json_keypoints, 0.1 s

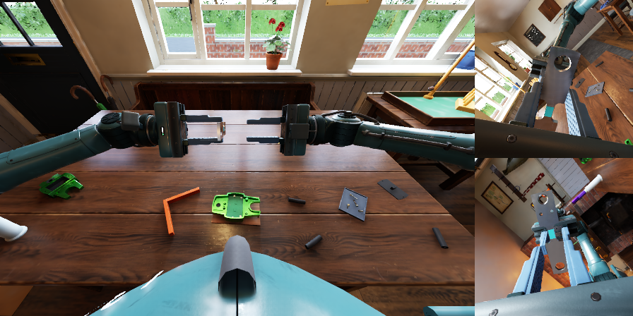R 423 -34 317, 0 100 0, -50 0 -87, 28. L 403 43 332, 1 -100 0, -51 -1 -86, 32. Base. Head 0 43. Camera 112 0 521, 73 0 -68, 0 -100 0
{"right": {"points": [423.2, -153.9, 317.6, 435.4, -33.8, 338.0, 411.4, -33.9, 296.4]}, "left": {"points": [401.5, 162.8, 331.7, 389.6, 42.5, 309.6, 416.1, 43.1, 354.9]}, "base": [0.0, 0.0, 0.000], "head": [-0.001, 0.752]}

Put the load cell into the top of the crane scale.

{"right": {"points": [424.2, -146.9, 317.6, 436.4, -26.8, 338.0, 412.4, -26.9, 296.4]}, "left": {"points": [401.4, 162.7, 331.9, 397.7, 42.6, 324.0, 407.8, 42.8, 341.3]}, "base": [-0.1, -0.1, 0.000]}
